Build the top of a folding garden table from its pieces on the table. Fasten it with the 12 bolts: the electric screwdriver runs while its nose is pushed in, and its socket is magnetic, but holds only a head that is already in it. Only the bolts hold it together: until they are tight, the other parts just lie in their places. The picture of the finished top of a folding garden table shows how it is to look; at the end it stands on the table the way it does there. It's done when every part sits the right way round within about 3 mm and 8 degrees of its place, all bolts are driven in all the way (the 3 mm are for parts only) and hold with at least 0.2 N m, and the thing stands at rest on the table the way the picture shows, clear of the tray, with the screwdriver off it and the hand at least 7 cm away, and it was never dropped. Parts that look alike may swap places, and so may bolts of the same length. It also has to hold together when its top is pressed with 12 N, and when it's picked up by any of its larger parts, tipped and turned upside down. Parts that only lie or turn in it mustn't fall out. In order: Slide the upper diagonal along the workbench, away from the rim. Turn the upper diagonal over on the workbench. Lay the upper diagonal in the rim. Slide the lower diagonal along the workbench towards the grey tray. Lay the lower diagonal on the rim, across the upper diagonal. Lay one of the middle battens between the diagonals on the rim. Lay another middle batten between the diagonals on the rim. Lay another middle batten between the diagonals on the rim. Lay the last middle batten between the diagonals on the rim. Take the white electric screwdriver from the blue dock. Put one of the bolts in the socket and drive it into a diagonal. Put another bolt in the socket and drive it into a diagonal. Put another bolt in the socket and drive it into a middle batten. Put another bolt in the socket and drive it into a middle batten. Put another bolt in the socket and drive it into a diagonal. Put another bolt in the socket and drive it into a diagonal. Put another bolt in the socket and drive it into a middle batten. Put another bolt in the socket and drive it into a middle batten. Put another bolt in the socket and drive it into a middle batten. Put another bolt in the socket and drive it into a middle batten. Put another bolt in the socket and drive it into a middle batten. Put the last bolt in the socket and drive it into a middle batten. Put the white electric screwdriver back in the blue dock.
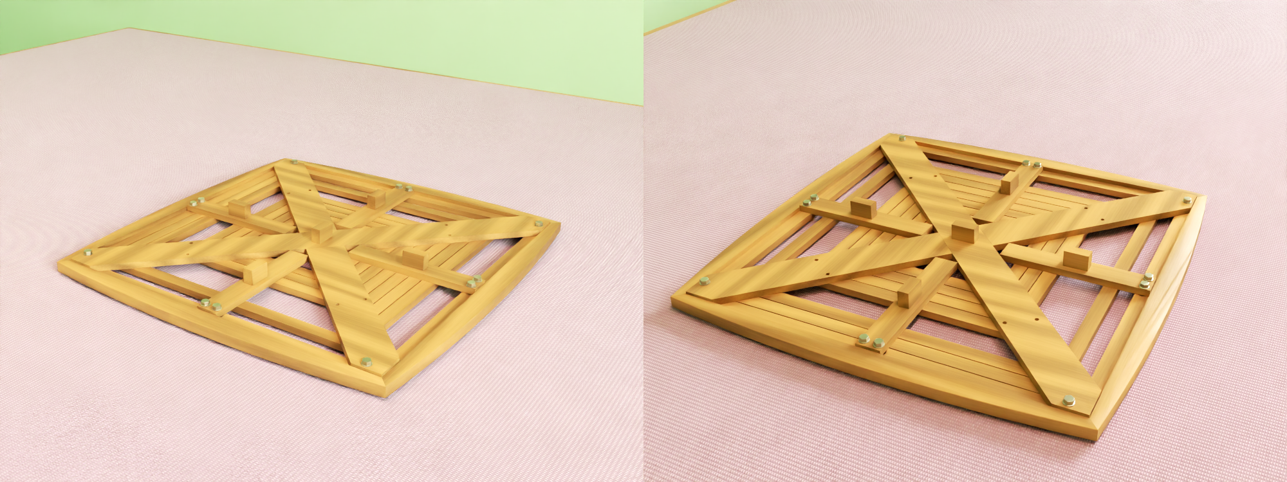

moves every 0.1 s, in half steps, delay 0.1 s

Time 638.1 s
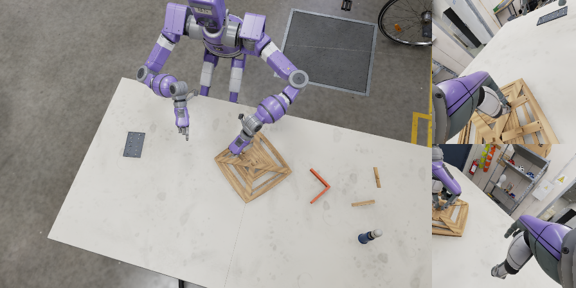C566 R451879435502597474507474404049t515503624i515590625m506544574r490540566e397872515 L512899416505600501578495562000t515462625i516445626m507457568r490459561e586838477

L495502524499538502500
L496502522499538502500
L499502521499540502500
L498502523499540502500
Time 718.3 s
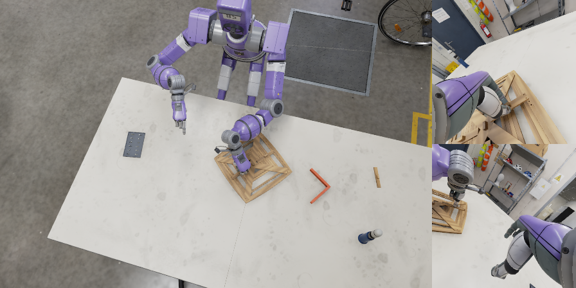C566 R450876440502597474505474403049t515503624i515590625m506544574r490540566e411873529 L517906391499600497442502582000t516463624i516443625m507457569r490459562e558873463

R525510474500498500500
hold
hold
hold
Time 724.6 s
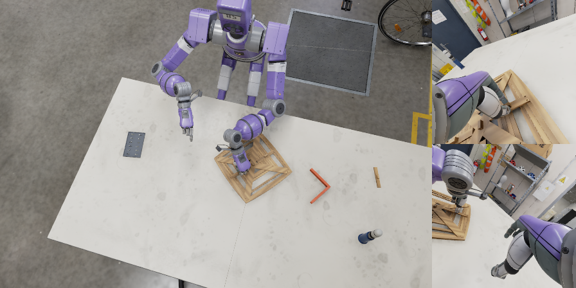C566 R456879433502597474507474404049t515503624i515590625m506544574r490540566e415876522 L516910391496600493446504584000t515463624i516444625m507457569r490459562e561877465

hold
hold
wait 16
Lt501496499
hold
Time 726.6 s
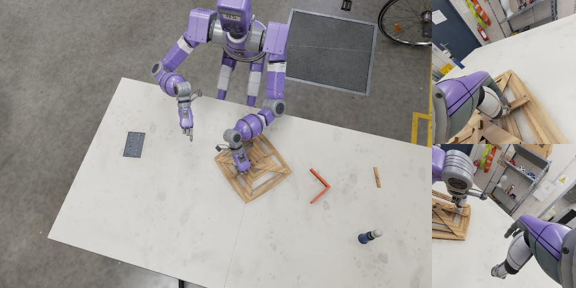C566 R456879433502597474507474404049t515503624i515590625m506544574r490540566e415876522 L516910391496600493446504584000t515463624i516444625m507457569r490459562e561877465

hold
hold
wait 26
L501498498499496497500
L501498498498490495500
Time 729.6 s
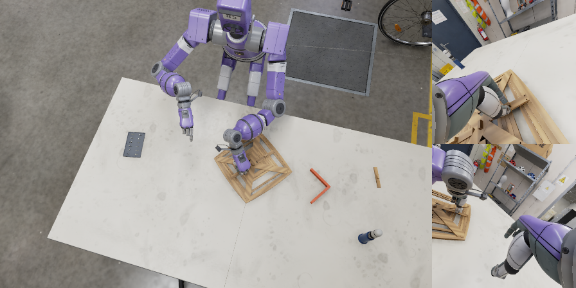C566 R456879433502597474507474404049t515503624i515590625m506544574r490540566e415876522 L516910391496600493446504584000t515463624i516444625m507457569r490459562e561877465

L499498497498488495500
L499500497498490495500
hold
hold
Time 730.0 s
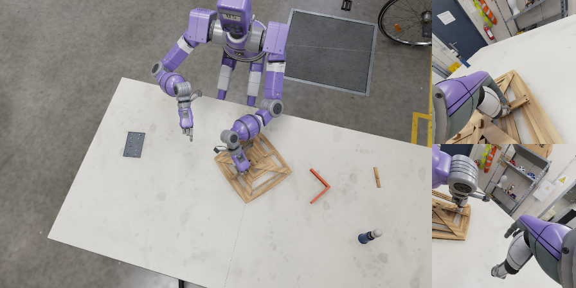C566 R456879433502597474507474404049t515503624i515590625m506544574r490540566e415876522 L516910391501600492440507580000t515463624i516444625m507457569r490459562e558876464

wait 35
Lt500496499
hold
hold
hold
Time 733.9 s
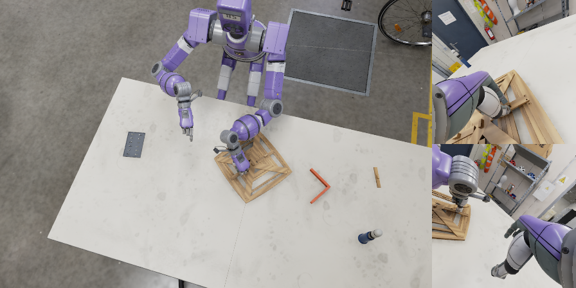C566 R456879433502597474507474404049t515503624i515590625m506544574r490540566e415876522 L516909391501600491440507580000t515463624i516443625m507457569r490459562e558876464

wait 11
L499500502502500501500
L501504503503502504500
L501508503502506505500
L502512501500504504500
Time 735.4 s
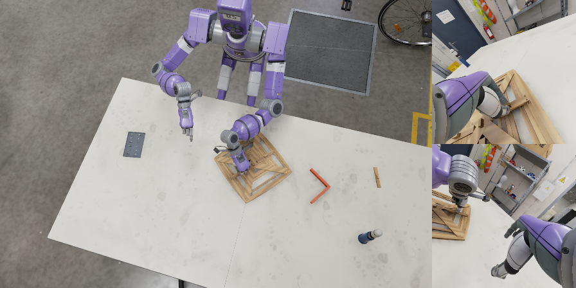C566 R456879433502597474507474404049t515503624i515590625m506544574r490540566e415876522 L516910391499600492441506581000t515463624i516443625m507457569r490459562e558876464

L500510500
L498510499
L500508500
hold
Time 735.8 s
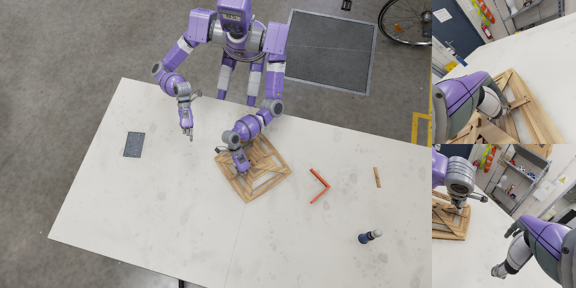C566 R456879433502597474507474404049t515503624i515590625m506544574r490540566e415876522 L516912391497600492442505581000t515463624i516443625m507457569r490459562e559877465

Lt501497499
hold
L500502500
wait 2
Lt500498500i500502500
Lt501500500i500501500
Lt500501500i500499500
Lt500502500i500498500
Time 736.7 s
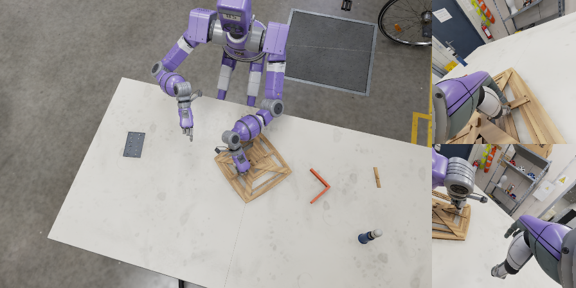C566 R456879433502597474507474404049t515503624i515590625m506544574r490540566e415876522 L517912391498600492442505581000t516463625i516443626m507457569r490459562e559877465

Lt500502500i500497500
Lt500503500i500497500
Lt500507500i499493500m500500502r500501502
Lr500501503
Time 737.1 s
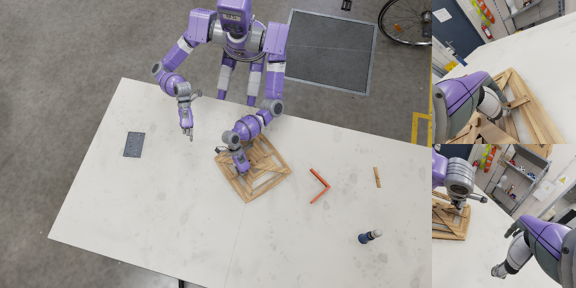C566 R456879433502597474507474404049t515503624i515590625m506544574r490540566e415876522 L517912391498600492442505581003t515466625i516440626m507456570r490459562e559877465

Lm500500502r500501503
Lm499500502r500500502
Lm499500502
Lm500500502r500500501
L500494500
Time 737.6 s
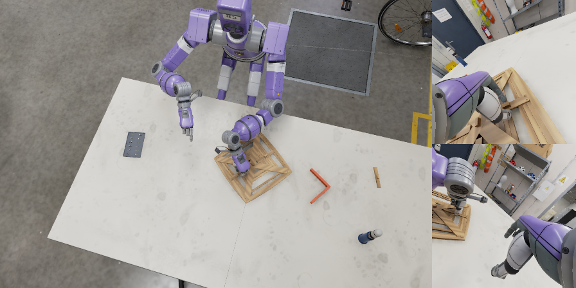C566 R456879433502597474507474404049t515503624i515590625m506544574r490540566e415876522 L516912391498600492442505581011t515472624i515435626m506457573r490460565e559877465

L500484500m500500501
L500472500
L500464500
L500470500
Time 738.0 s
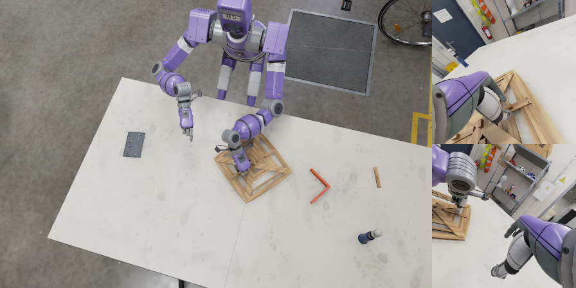C566 R456879433502597474507474404049t515503624i515590625m506544574r490540566e415876522 L516907391497600492442505581011t515472625i515434626m506457574r490460566e559876464

L500486500
L500496500
hold
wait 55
L502502501503502499500
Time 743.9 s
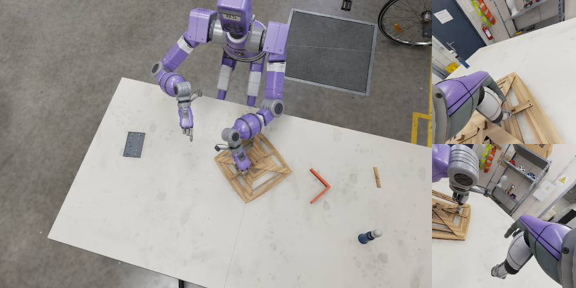C566 R456879433502597474507474404049t515503624i515590625m506544574r490540566e415876522 L516905391498600492442505581011t515472625i515434626m506457574r490460566e559875464

L514512507508506497500
L523522511511508496500
L523530513511508496500e525506503
L514528509508506497500
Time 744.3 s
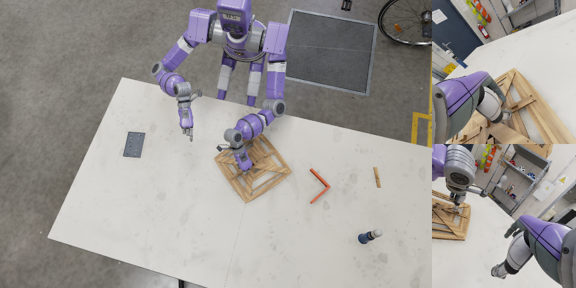C566 R456879433502597474507474404049t515503624i515590625m506544574r490540566e415876522 L520909393500600498446501584011t515472625i515434626m506457574r490460566e563876465

L506526505
L499522502
L496514503
L497506505
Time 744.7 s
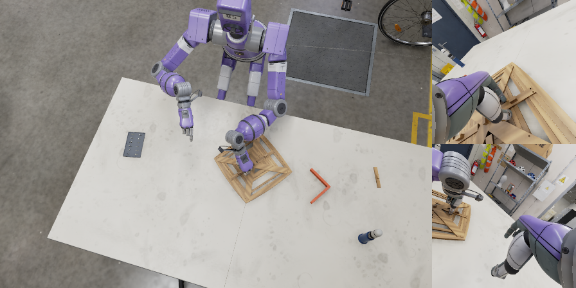C566 R456879433502597474507474404049t515503624i515590625m506544574r490540566e415876522 L520914394500600501447500585011t515472625i515434626m506457574r490460566e563877465

L499500506
L499500506
L498500504
hold
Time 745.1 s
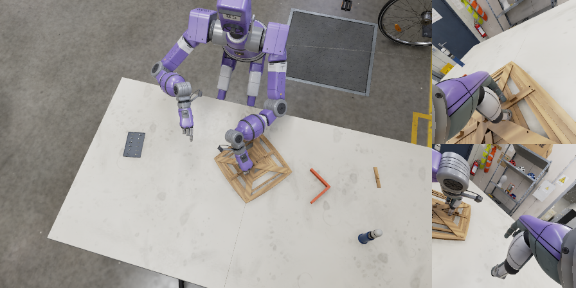C566 R456879433502597474507474404049t515503624i515590625m506544574r490540566e415876522 L520914395500600500447500585011t515472625i515434626m506457574r490460566e564878466

L499496497
L500490496
L502480496
L500472496
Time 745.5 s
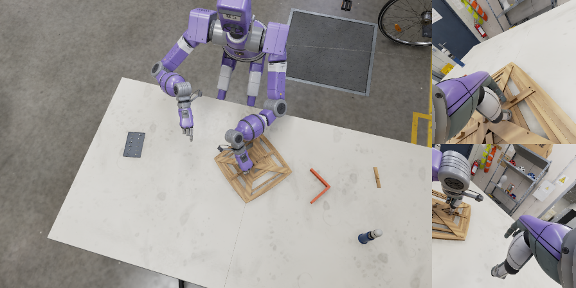C566 R456879433502597474507474404049t515503624i515590625m506544574r490540566e415876522 L520912395500600500447500585011t515472625i515434626m506457574r490460566e563878465

L494468490
L485470484
L482480482
L481488484
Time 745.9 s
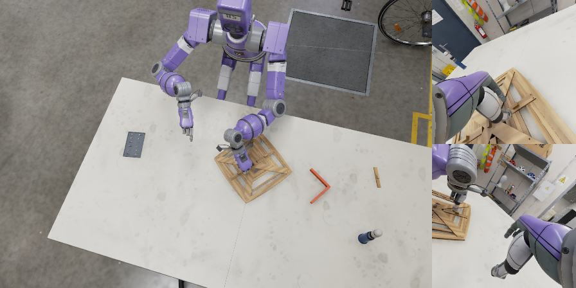C566 R456879433502597474507474404049t515503624i515590625m506544574r490540566e415876522 L518906392500600501447500585011t515472625i515434626m506457574r490460566e560874463

L487496490
L495498496
hold
hold
hold
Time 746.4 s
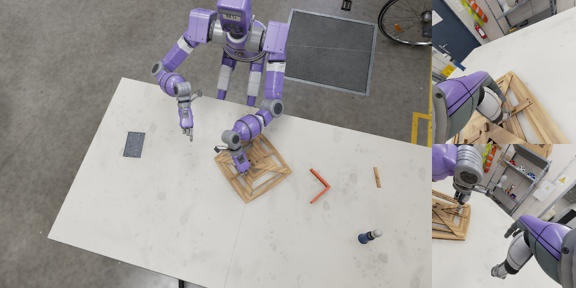C566 R456879433502597474507474404049t515503624i515590625m506544574r490540566e415876522 L516905391500600500447500585011t515472625i515434626m506457574r490460566e558872462

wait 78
R500496500 L499492502500502500500
R501488498 L496478505500506500500
R501478498 L490472513500516500500
R500472500 L484482524500526500500
